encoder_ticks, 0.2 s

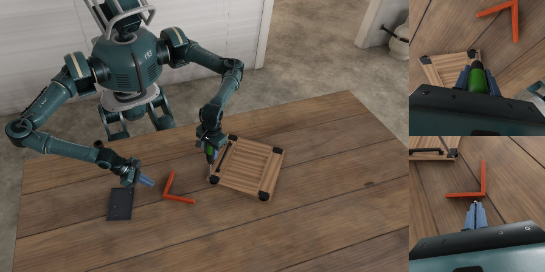R joints 81 55 -101 109 -97 32 -6, 488 -125 832, 33 58 -75, 86 -51 -1, 2. L joints 92 24 -86 74 -90 95 -21, 549 116 943, 1 -1 -100, -95 -31 0, 32. Torso joints 335. Base. Camera 1191 -274 1847, -59 33 -73, 49 87 0
2965,2672,895,3283,950,2412,1974,2,3094,2315,1075,2888,1026,3128,1808,32,335,0,0,2048

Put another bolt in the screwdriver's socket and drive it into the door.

2965,2672,895,3284,949,2412,1975,0,3097,2313,1082,2882,1037,3133,1806,0,335,0,0,2048
